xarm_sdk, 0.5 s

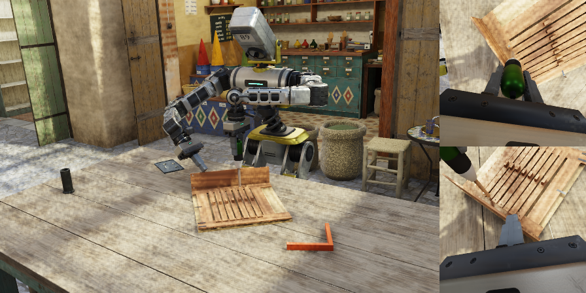R 533 18 102, 0 71 -71, 100 0 0, 0. L 462 134 169, 1 1 -100, 100 0 1, 36. Base. Camera 1705 1019 677, -75 -59 -30, -60 80 -6
right.set_servo_cartesian([533.2, 18.1, 102.2, 180.0, -45.0, 89.9])
right.set_gripper_position(0)
left.set_servo_cartesian([462.2, 133.9, 169.4, 179.2, -0.4, 90.1])
left.set_gripper_position(275)
base.move(0.0, 0.0, 0.0)

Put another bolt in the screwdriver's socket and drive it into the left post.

right.set_servo_cartesian([533.6, 18.2, 102.0, 180.0, -45.0, 89.9])
left.set_servo_cartesian([461.3, 133.9, 164.3, 179.6, -0.1, 90.1])
left.set_gripper_position(198)
